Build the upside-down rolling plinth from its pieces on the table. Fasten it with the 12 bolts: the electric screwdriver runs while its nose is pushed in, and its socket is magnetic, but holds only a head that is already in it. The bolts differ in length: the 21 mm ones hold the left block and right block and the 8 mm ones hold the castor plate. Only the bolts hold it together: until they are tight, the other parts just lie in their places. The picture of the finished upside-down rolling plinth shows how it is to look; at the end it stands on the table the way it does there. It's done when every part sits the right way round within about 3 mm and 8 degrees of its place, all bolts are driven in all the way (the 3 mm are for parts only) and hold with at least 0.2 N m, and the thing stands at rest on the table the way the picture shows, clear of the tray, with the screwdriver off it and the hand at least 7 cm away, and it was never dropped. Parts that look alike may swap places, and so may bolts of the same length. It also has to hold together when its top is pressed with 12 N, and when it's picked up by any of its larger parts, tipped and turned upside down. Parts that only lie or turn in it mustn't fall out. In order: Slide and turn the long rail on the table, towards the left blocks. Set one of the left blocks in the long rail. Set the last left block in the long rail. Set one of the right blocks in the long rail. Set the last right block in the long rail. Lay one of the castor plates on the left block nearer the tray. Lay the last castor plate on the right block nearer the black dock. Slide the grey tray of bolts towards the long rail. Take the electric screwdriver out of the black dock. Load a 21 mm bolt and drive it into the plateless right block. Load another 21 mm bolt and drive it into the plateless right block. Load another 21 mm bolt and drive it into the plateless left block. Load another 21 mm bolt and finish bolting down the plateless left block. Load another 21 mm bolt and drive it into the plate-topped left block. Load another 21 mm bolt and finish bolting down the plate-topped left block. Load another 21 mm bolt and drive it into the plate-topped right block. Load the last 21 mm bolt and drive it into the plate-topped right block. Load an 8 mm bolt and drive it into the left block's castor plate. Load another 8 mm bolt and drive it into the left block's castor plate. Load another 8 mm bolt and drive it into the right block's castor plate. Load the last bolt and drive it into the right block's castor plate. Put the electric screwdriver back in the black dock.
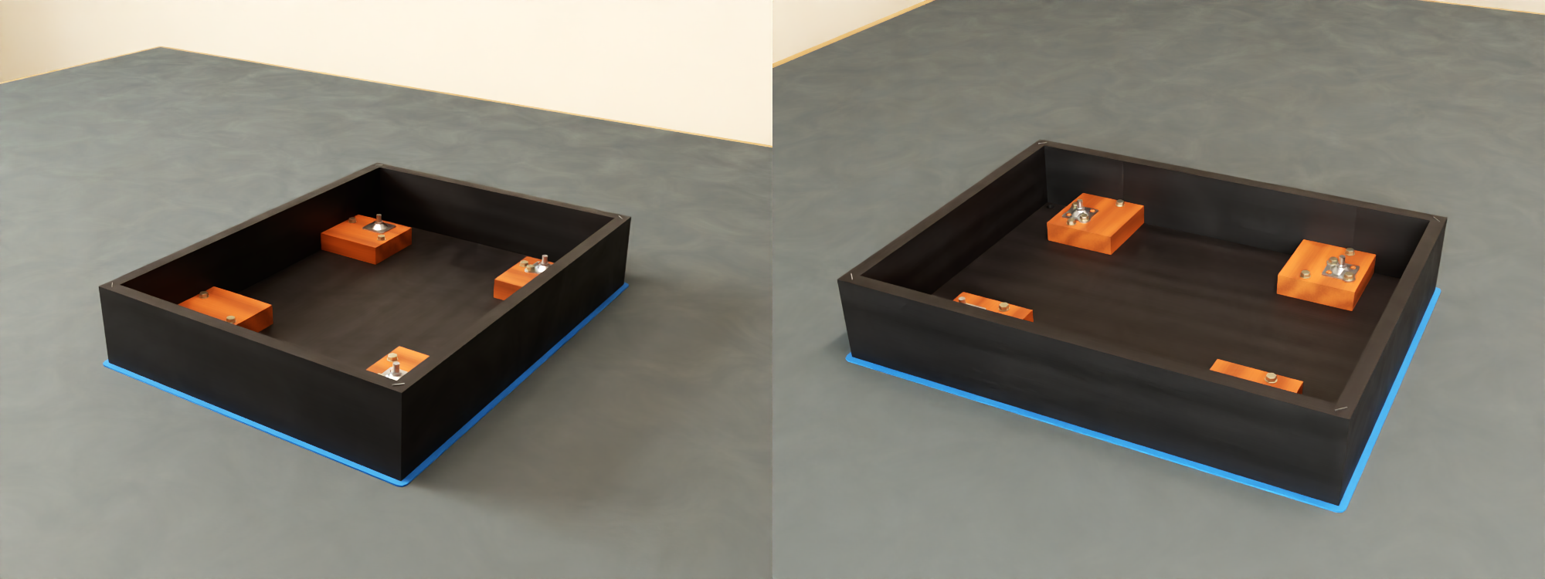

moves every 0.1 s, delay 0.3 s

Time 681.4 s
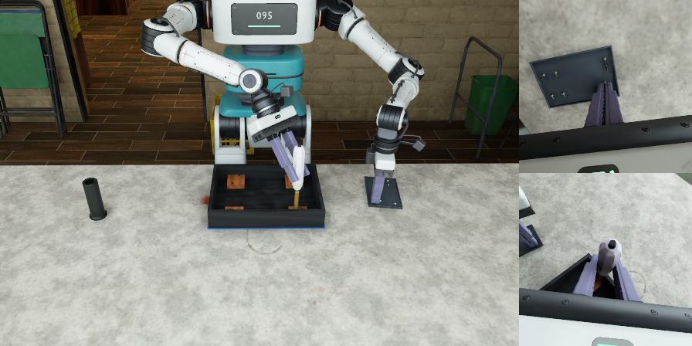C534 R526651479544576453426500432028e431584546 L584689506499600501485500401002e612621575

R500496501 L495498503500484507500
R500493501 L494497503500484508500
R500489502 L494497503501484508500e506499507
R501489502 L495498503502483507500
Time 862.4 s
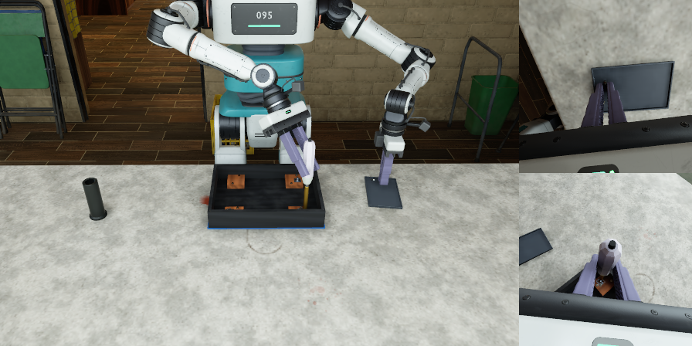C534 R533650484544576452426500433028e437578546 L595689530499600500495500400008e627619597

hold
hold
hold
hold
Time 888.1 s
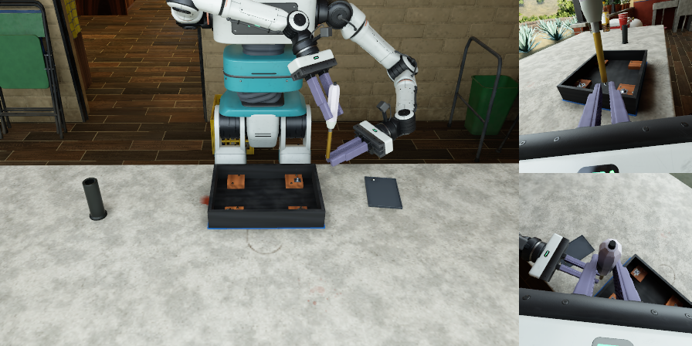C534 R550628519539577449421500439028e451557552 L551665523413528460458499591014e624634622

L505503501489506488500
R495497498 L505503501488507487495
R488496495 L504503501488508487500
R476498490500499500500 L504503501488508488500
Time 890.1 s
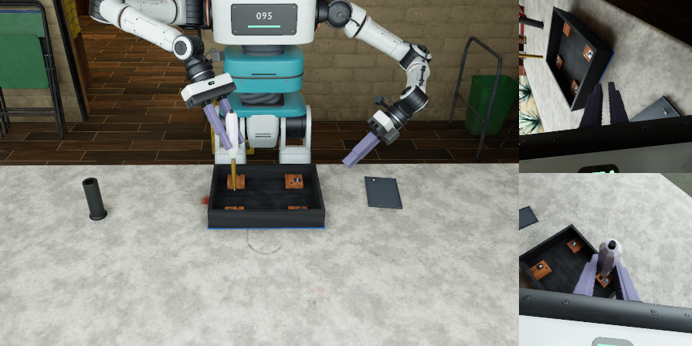C534 R483635489543577453426500433028e395567564 L564672528433569474549568554012e631623616

R501513501 L505503502492514490500
R500506500 L506502501492514491500
R500504501 L506502502493514491500
L506503502494515491500
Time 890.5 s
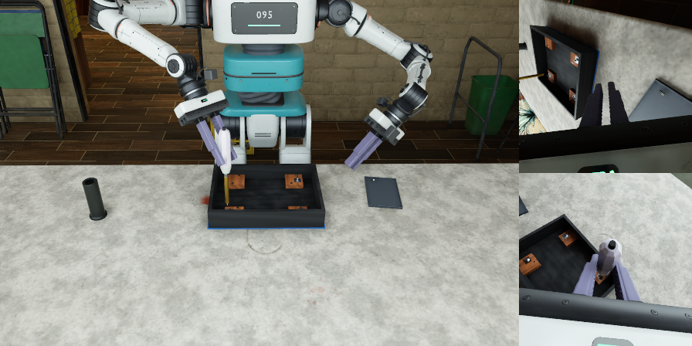C534 R480645487543577452426500433028e393572564 L566673528439576478569565533012e631621614

L505503501493515491500
R500499500 L505502501493515491500
L506502502494515491500
L506502502495516492500
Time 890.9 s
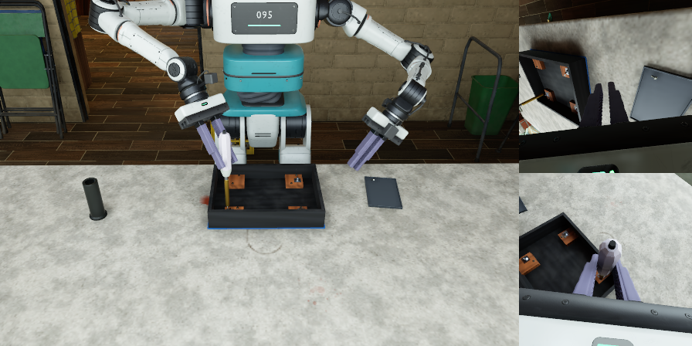C534 R480647487543577452426500433028e393573564 L569675529446582483582556509012e630621611

L506502502495516492500
L506502501495516492500
L505502502496516493500
L505503502496516493500
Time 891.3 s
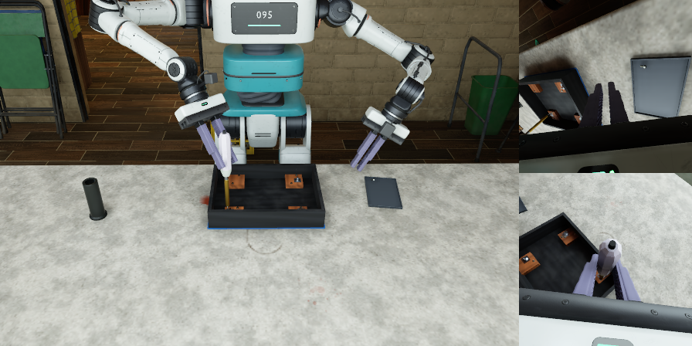C534 R480647487543577452426500433028e393573564 L572676530454588488588543480012e630620607

L506502502496516493500
L506502502497517493500
L506502501497517493500
L506502501497517493500
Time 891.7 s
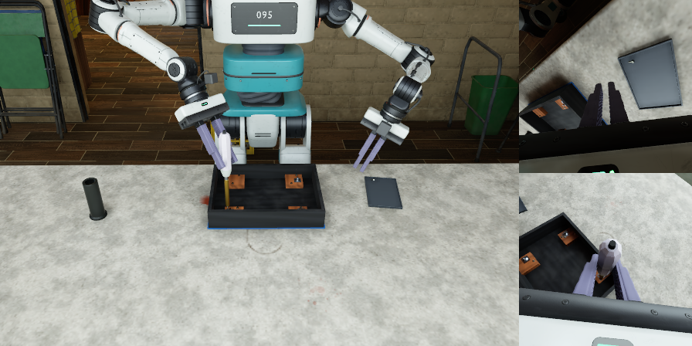C534 R480647487543577452426500433028e393573564 L574677531462592492584531455012e629620604

L506502502497517493500
L506502502498517494500
L506502502499517494500
L506502502499517494500
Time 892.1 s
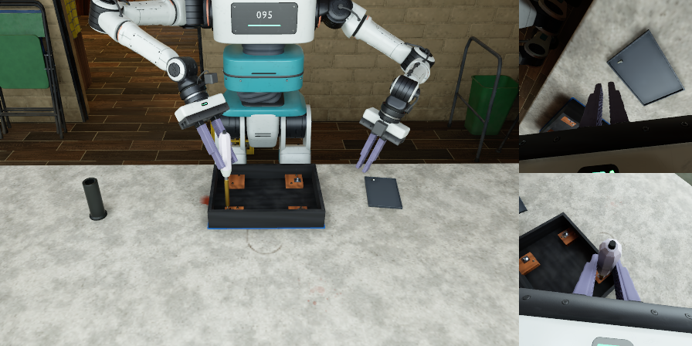C534 R480647487543577452426500433028e393573564 L577678531469595497573521436012e628620601

L506502502499518494500
L506501501499518494500
L506502502500518495500
L506502502501518495500
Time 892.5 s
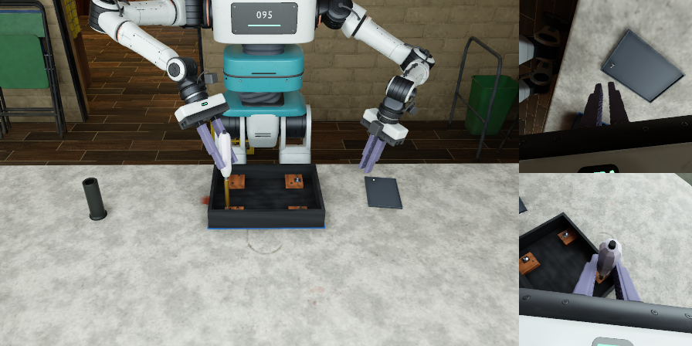C534 R480647487543577452426500433028e393573564 L580679532478598502555514418012e627620597

L506502501501517495500
L506501501501517495500
L506501502501518496500
L506502502502518496500
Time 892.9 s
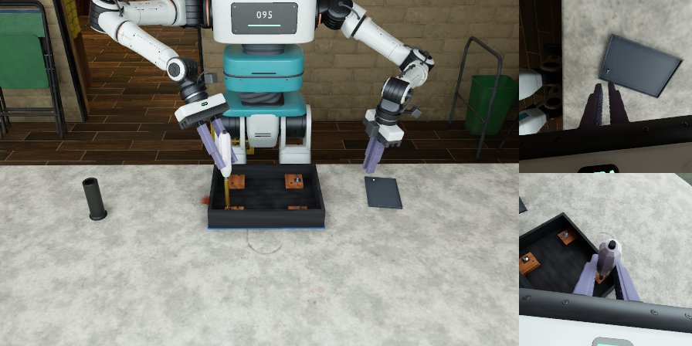C534 R480647487543577452426500433028e393573564 L582679532487599507531511405012e625620594

L506501501502516496500
L504504501502513497500
L503508501502509498500
L502510501501505499500
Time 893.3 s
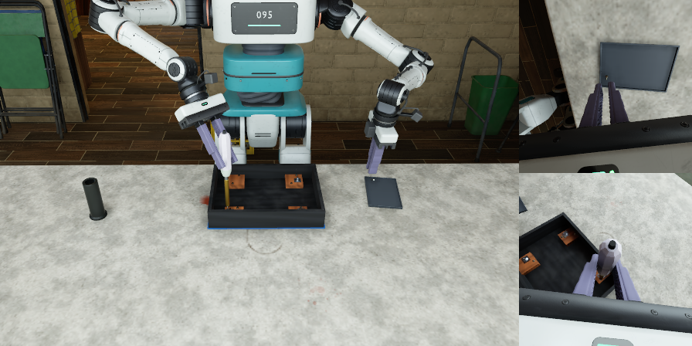C534 R480647487543577452426500433028e393573564 L585680533496599512505512401012e623619590

L500510501
L500508501
L500506500
hold
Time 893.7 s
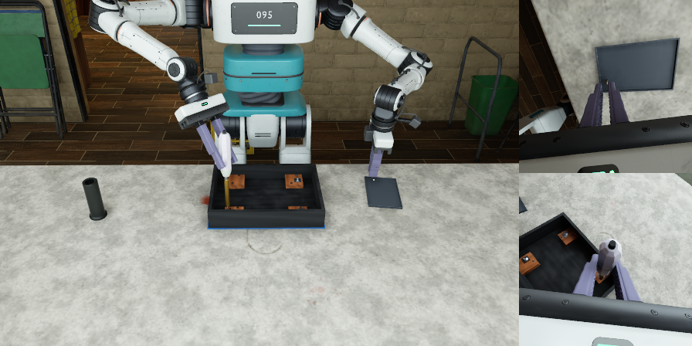C534 R480647487543577452426500433028e393573564 L586684533500599514493514401012e622620589

hold
hold
hold
hold
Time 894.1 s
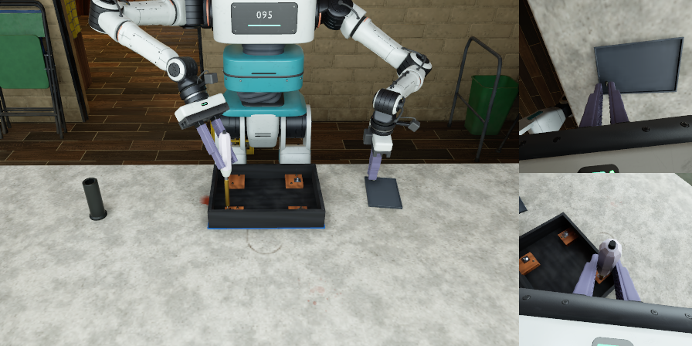C534 R480647487543577452426500433028e393573564 L586686533500599514493514401012e622621589

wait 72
L500501500500501500500
R499501500 L500502500500502500500
R499502500 L500503500500503500500
R500503500
R500502500 L500502500500502500500
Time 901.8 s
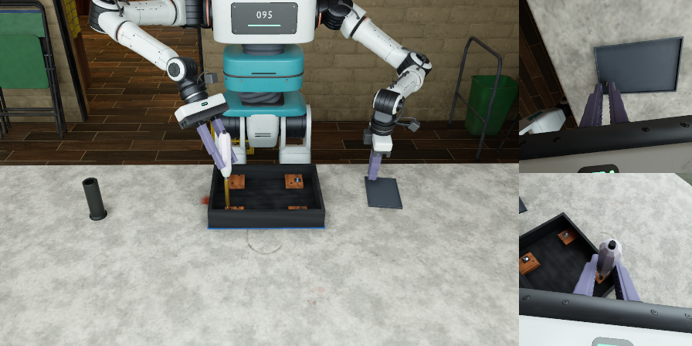C534 R480647487543577452426500433028e393573564 L586686533501599514492514401012e622621589

R500501500 L500502500500503500500
R500500500 L499502500500503500500
L500503500500502500500
L500504500
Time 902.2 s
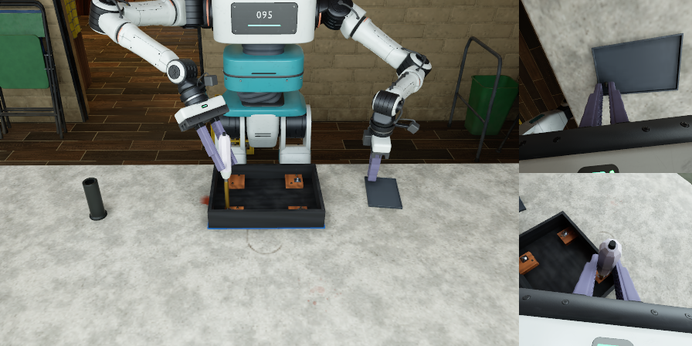C534 R480648487543577452426500433028e393574564 L586687533501599514488514402012e622621589

R500500500 L500504500
hold
R500501501 L500500500500501500495
R500501501
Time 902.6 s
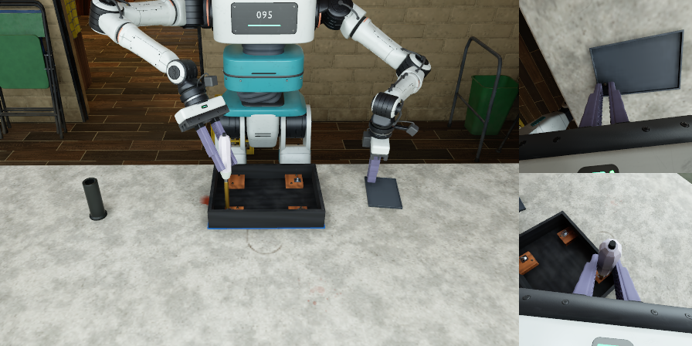C534 R480648487543577452426500433028e394574564 L586688533501599514486514402012e621622589

R500501500
L501500498
L503500496
L503500495
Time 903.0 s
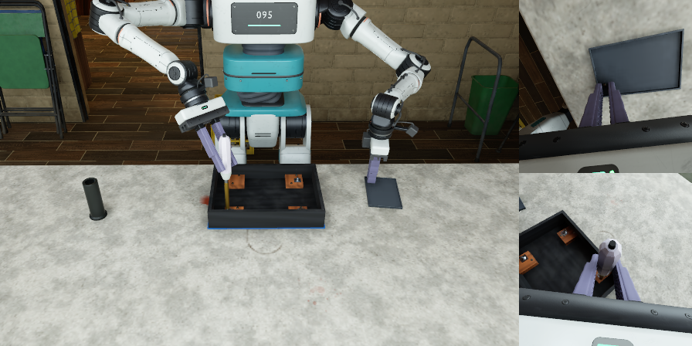C534 R480649487543577452426500433028e394574563 L586689533502599514485514402008e621622589

L503500495
hold
L500499500499500500506
hold
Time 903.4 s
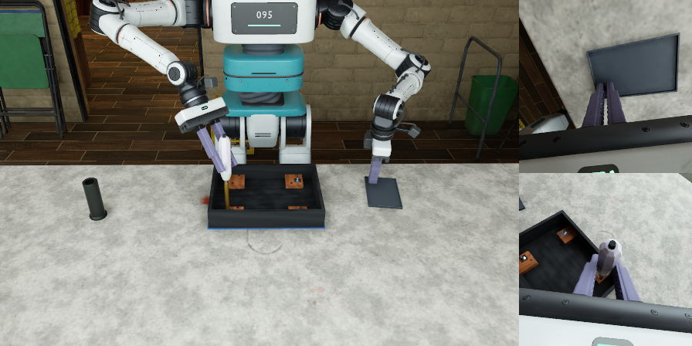C534 R480649487543577452426500433028e394575563 L587689531501599514485514402006e621622588

L500500500
hold
hold
hold
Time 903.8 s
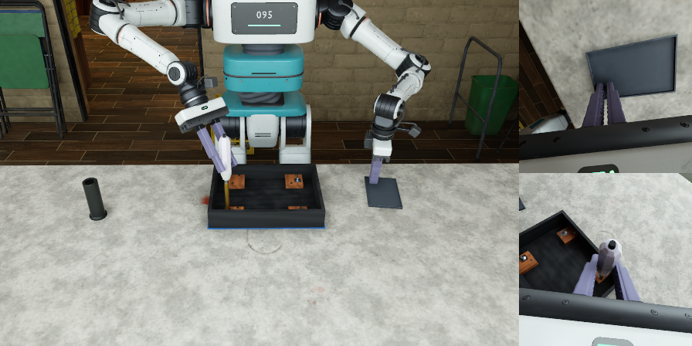C534 R480649487543577452426500433028e394575563 L587689531502599513485513402006e621622588

L500499500500500500497
L499497500498500500500
L498494501495500501500
L498495501494500501500
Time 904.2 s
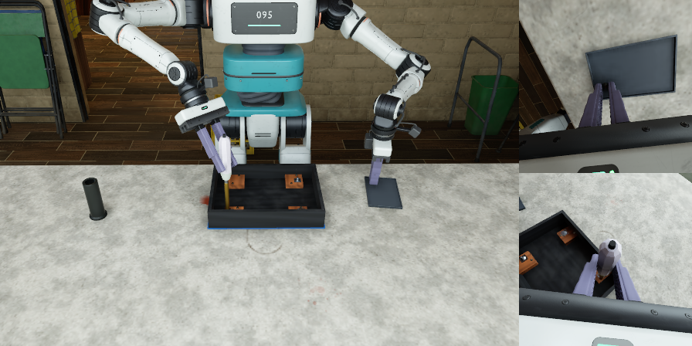C534 R480649487543577452426500433028e394575563 L587689531502599513485514402012e621622588

L498497500493500501500
L498499500494499501500
L498499501496500501500
hold
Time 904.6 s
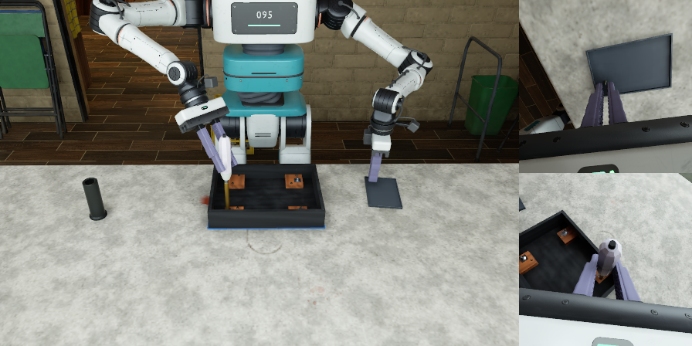C534 R480649487543577452426500433028e394575563 L586687531501600506485506401009e623621591

L500499500499500500500
hold
L500500500
hold
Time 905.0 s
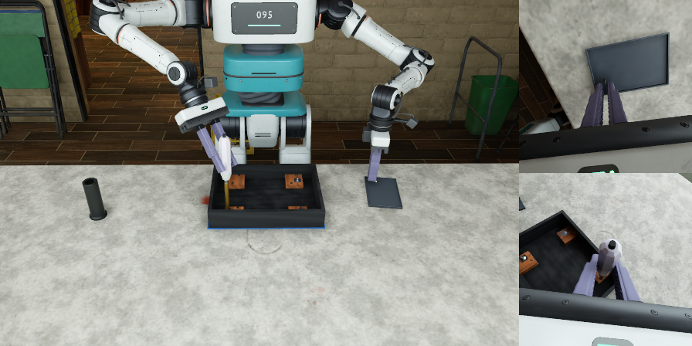C534 R480649487543577452426500433028e394575563 L586686531500600501485501401009e625620594

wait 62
R500501501 L500501500
R499503501 L500502500500502500500
R499505501 L500503500
R499507501 L500503500500502500500
R499507500 L500504500500502500500
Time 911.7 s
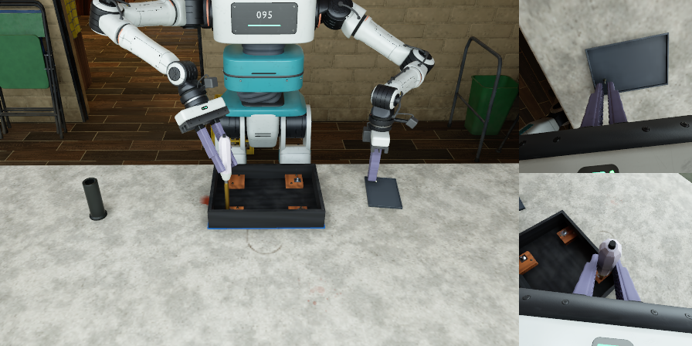C534 R480649487543577452426500433028e394575563 L586686531500600500485500401009e625620594

R499507500 L500504500
L500504500500501500500
L500505500
hold
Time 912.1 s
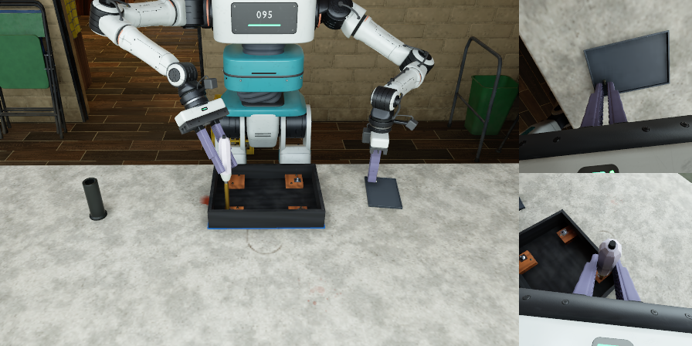C534 R480650487544576452426500433028e393575563 L586688531500600500482500402009e625620594

hold
L500500499500500500491
hold
hold
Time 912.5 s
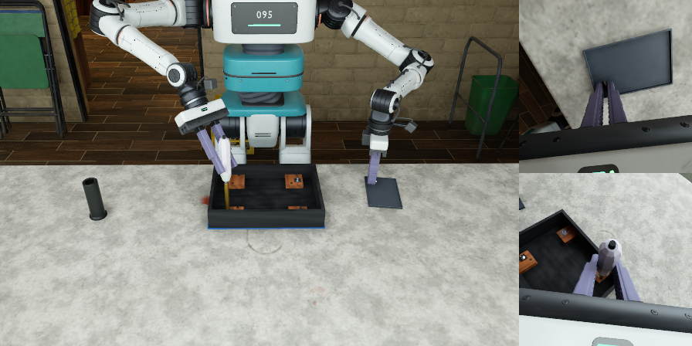C534 R480650487544576452426500433028e393575563 L586689531500600500481500402009e625621595

hold
hold
hold
R500506500
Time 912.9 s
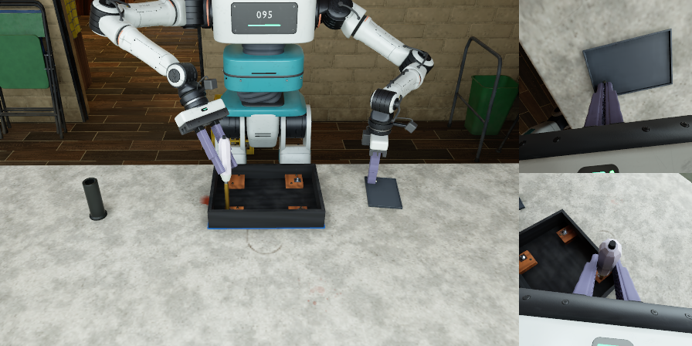C534 R480650487544576452426500433028e393575563 L586689531500600500481500402002e625621595

hold
hold
hold
R499506501
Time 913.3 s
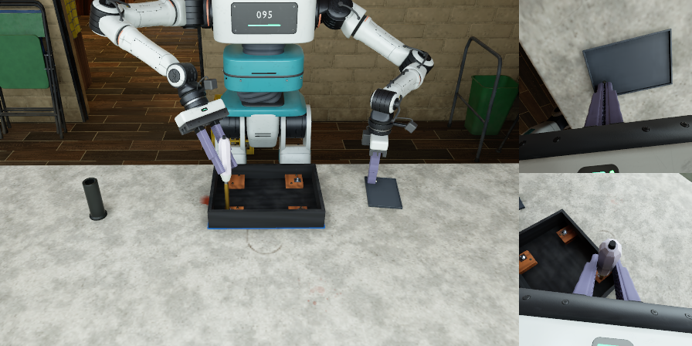C534 R480650487543576452426500433028e394575563 L586689531500600500481500402002e625621595

hold
hold
hold
hold
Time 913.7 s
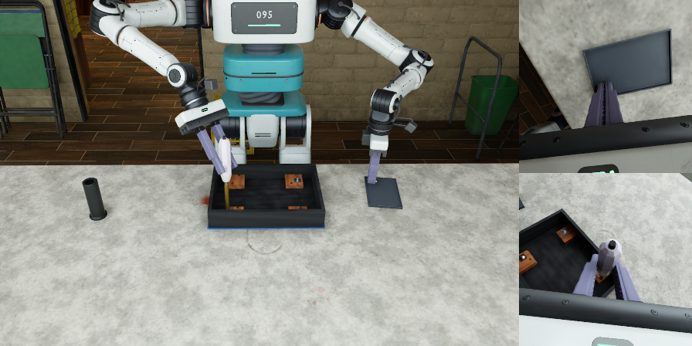C534 R480651487543576452426500433028e394576563 L586689531500600500481500402002e625621595

hold
R499506500
hold
hold
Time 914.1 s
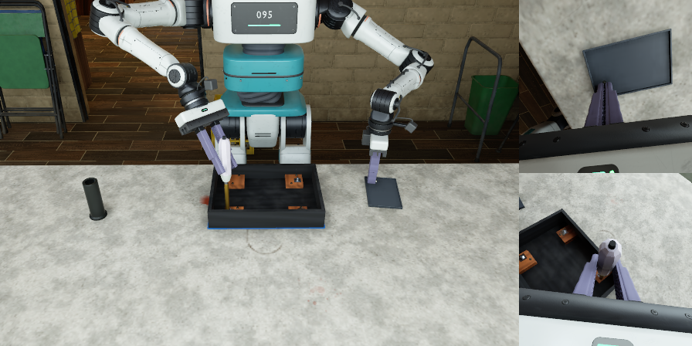C534 R480651487543576452426500433028e393576563 L586689531500600500481500402002e625621595

hold
hold
R500506500
hold
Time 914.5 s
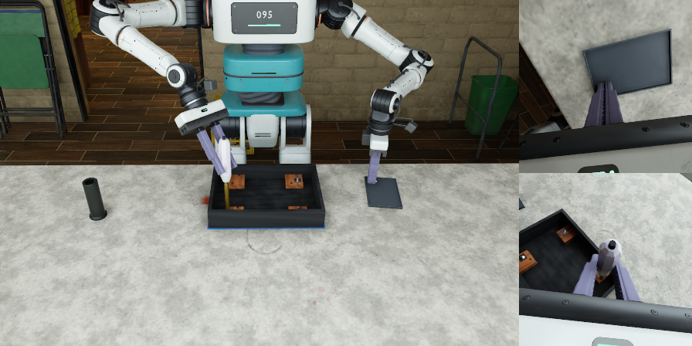C534 R480651487544576452426500433028e393576563 L586689531500600500481500402002e625621595

R499506500
hold
hold
hold
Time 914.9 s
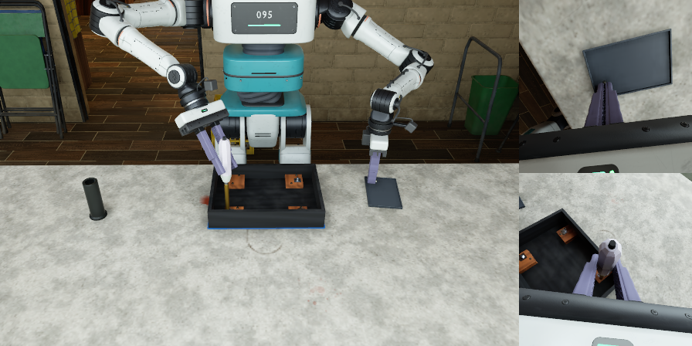C534 R480651487544576452426500432028e394576563 L586689531500600500481500402002e625621595

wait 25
R499505500 L500497500
R499502501 L499488500500499501500
R499498501 L499483499500497502500
R500497501e501495500 L497488499500491503500
R500494501 L495494499500486505500
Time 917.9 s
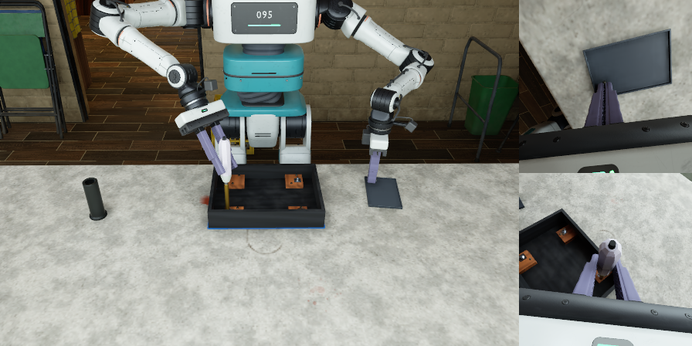C534 R480650487544576452426500433028e393576563 L586687531499600500482500402002e626620595

R501490501 L494497499500484506500
R502486502500499500500 L494497499500483507500
R503486501 L494498499501483507500
R504485501500499500500 L494498498502483507500
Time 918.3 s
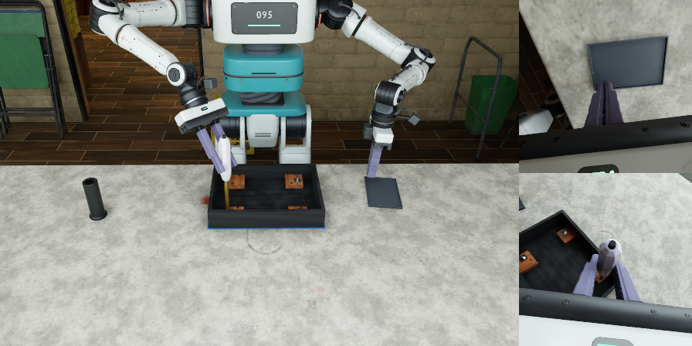C534 R480649487543576452426500433028e393574564 L584683531494600499497499400002e626619595

R505485502 L494498498502482507500
R507485503500499500500 L494497499502483507500
R509487504500498500500 L495497499502483507500
R512490506500498500500 L495498498503483507500
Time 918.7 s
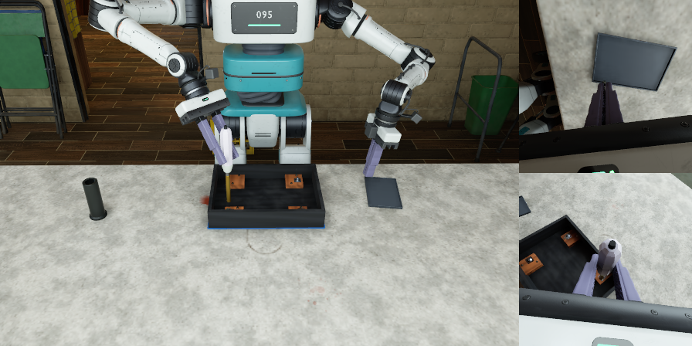C534 R481643488544577453427500432028e393572564 L582682530483599498524502403002e627619597

R514493507500498500500 L494498498504483507500
R516494508500497500500 L494498499504483508500
R517494508500497500500e509493496 L494497499504484508500
R517494507500497500500 L494497499505484507500
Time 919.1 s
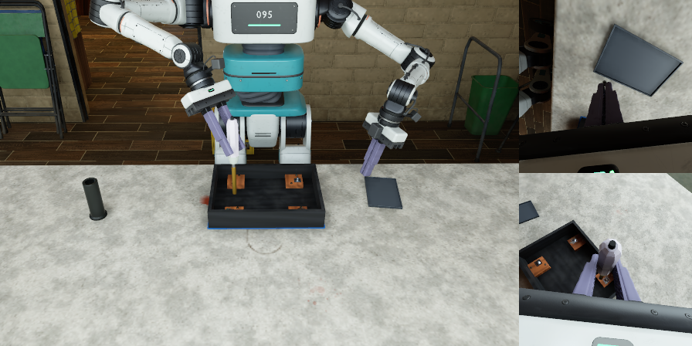C534 R486638490545577454429500430028e395569564 L579681530474596497548510413002e627620599

R517495508500497500500 L494497498505484507500
R517495508500497500500 L494498498506484507500
R518495509500497500500 L494498499506484507500
R518494509500497500500 L494497499506484508500
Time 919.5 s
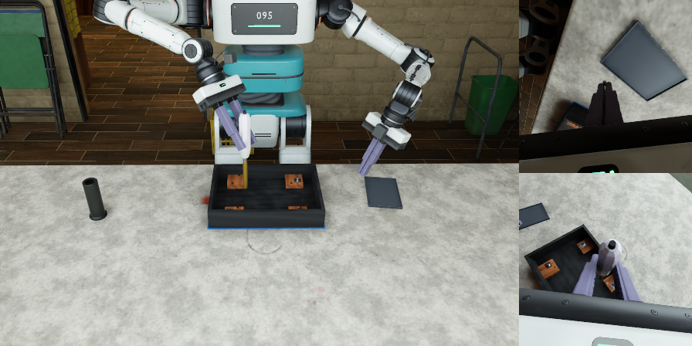C534 R494636494547577457432500426028e399567561 L576680529462593495569524431002e628621601

R518495509500496500500 L495497499507484508500
R517495508500497500500 L495497499508485508500e501499502
R517496508500497500500 L494497499508485507500
R517495508500497500500 L494496499508485507500
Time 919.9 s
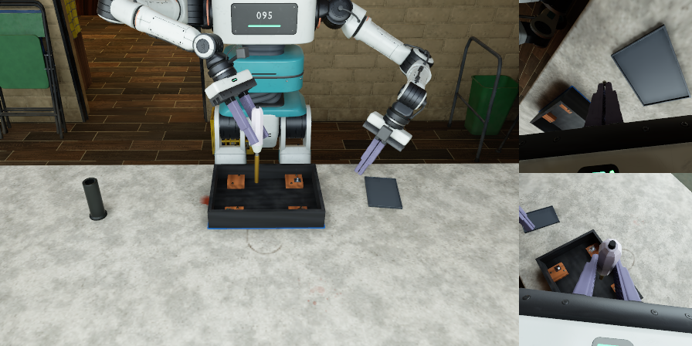C534 R502633498549577459436500423028e403565559 L573679529453588494580539454002e628622603

R517495509500497499500 L494497499508485508500
R517495508500497499500 L494497498509486508500
R517496508500497500500 L494497498509486508500
R517495508500497500500e512494496 L495496499509486508500
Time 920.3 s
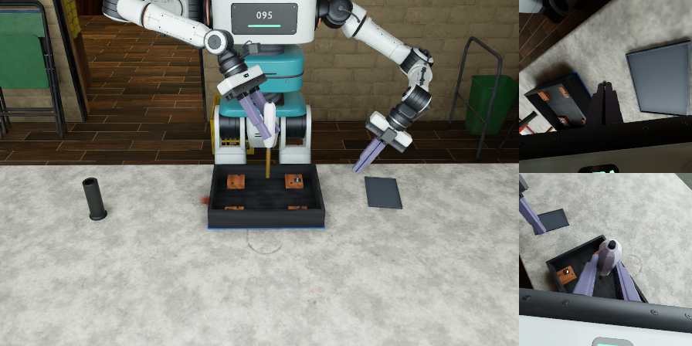C534 R509632501550577461439500421028e407564557 L571677528446584493582551475002e628622604

R518495509500496500500 L495496499510486508500
R517495509500497500500 L495497499511487508500
R517495508500497500500 L494497499511487507500
R518495508500497499500 L494496499511487507500
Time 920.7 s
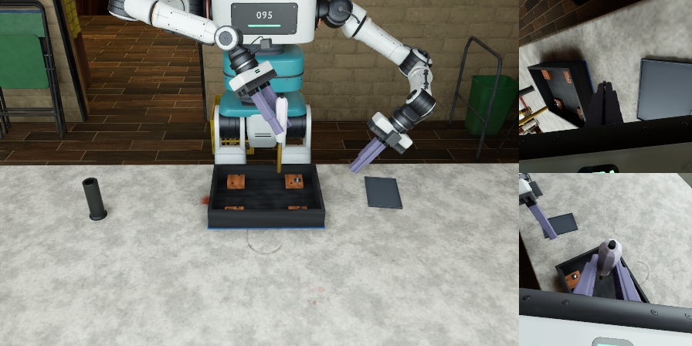C534 R517630505552577464443500418028e411563556 L568676527437578492578563502002e628623605

R517495508500497499500 L494496499511488508500
R517495508499497500500 L494497498511488509500
R518495508499497500500 L494497498512488508500
R518495508500497500500 L495496499512488508500
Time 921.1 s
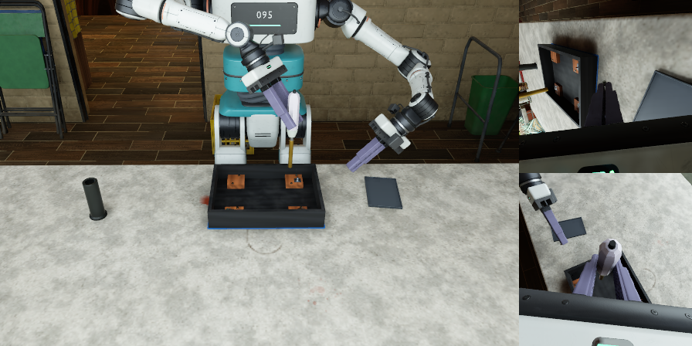C534 R526628509554577467448500415028e418562553 L565674527429570491565569531002e627625605

R516495508500497499500 L495496499512489508500
R516495509500497499500 L495497499513490508500
R516496509500497500500e513496499 L495496499513490508500
R516496507500497500500 L495496498513490508500
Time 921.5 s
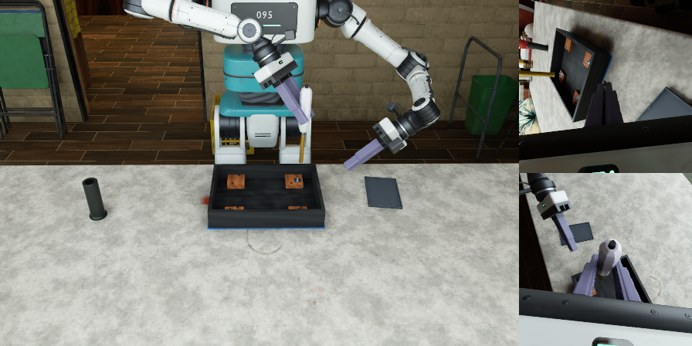C534 R533626512555577469451500413028e422561552 L563672526423563490550569552002e626626606

R516495506500497500500 L495496499514490508500
R515495507500497499500 L494496499514490508500
R515496507499497499500 L495496498514491508500
R514496506 L495496498514492509500
